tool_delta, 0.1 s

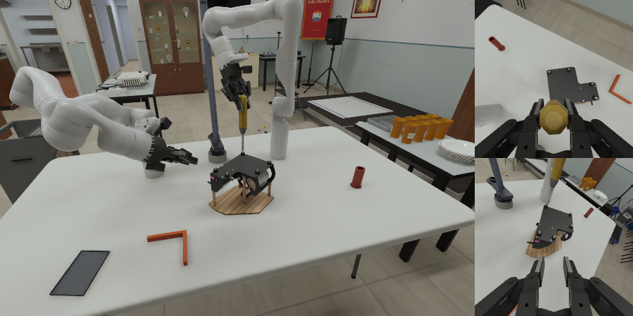R -156 356 631, 59 59 55, 80 -32 -51, 30. L 18 263 894, 35 87 -35, -71 0 -70, 32. Camera 1410, -1 49 87, 100 1 0

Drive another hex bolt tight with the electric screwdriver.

R500500500 L511517483500500500490
